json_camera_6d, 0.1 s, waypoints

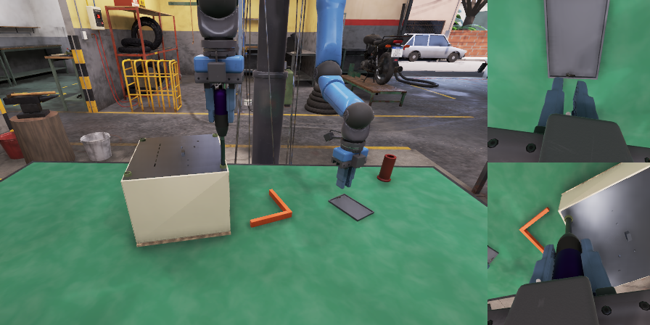R -49 -104 552, -1 89 46, -100 -4 6, 31. L 324 66 805, 0 89 45, -93 16 -33, 16. Base. Camera 492, 1 -89 -46
{"right": {"position": [-0.049, -0.104, 0.552], "rotation": [-0.076, 0.459, -0.885, -0.997, -0.041, 0.064], "gripper": 0.031}, "left": {"position": [0.324, 0.066, 0.805], "rotation": [0.365, 0.424, -0.829, -0.931, 0.164, -0.326], "gripper": 0.016}, "base": [0.000, 0.000, 0.000]}

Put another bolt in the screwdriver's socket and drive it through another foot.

{"right": {"position": [-0.049, -0.098, 0.556], "rotation": [-0.071, 0.463, -0.883, -0.997, -0.041, 0.059], "gripper": 0.021}, "left": {"position": [0.323, 0.067, 0.804], "rotation": [0.366, 0.429, -0.826, -0.931, 0.165, -0.327], "gripper": 0.016}, "base": [0.000, 0.000, -0.001]}
